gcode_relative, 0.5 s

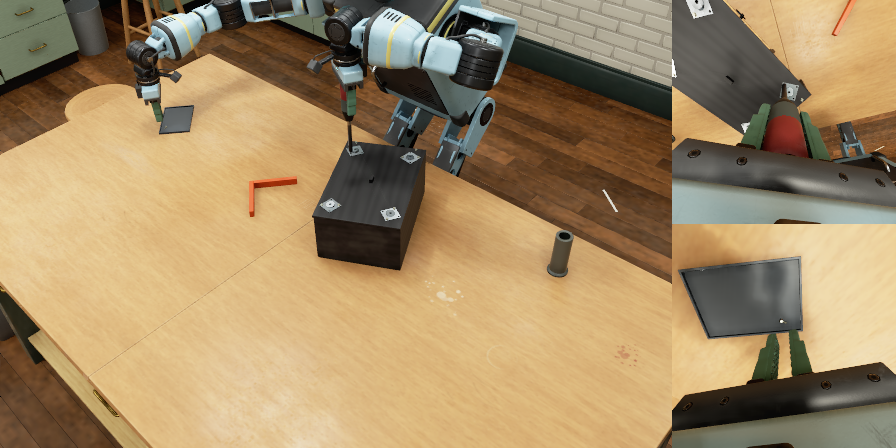R 587 -544 51, 0 1 -100, 56 83 1, 15. L 431 139 288, 0 1 -100, -50 -87 -1, 36. Base. Camera 1449 1183 1210, -50 -55 -67, -70 71 -6

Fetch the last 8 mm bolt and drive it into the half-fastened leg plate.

T1 G91 G1 X-0.2 Y-1.8 Z-5.3 A0.0 B-0.3 C0.2 S14.7
T2 G91 G1 X0.0 Y0.0 Z0.0 A0.0 B0.0 C0.0 S0.9
